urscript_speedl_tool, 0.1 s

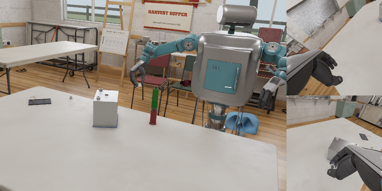R 5 437 1463, 25 86 -44, -96 26 -3, 15, tips 14 30 124, 21 60 126, 4 59 125. L 606 406 1155, -8 99 9, 70 -1 72, 36, tips 15 -21 125, 21 -73 126, 4 -72 126. Base. Camera 1459, 2 33 94, 100 -7 0

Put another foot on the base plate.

speedl(in_tool([-0.089, 0.177, -0.033, -0.35, -0.48, 0.33]), a=5) # right
rq_move(253) # right
set_thumb([0.000, 0.000, 0.000]) # right
set_index([0.000, 0.000, 0.000]) # right
set_middle([0.000, 0.000, 0.000]) # right
speedl(in_tool([-0.032, 0.014, 0.016, -0.04, -0.35, 0.05]), a=5) # left
rq_move(158) # left
set_thumb([0.000, 0.000, 0.000]) # left
set_index([0.000, 0.000, 0.000]) # left
set_middle([0.000, 0.000, 0.000]) # left
set_base([0.000, 0.000, 0.00])
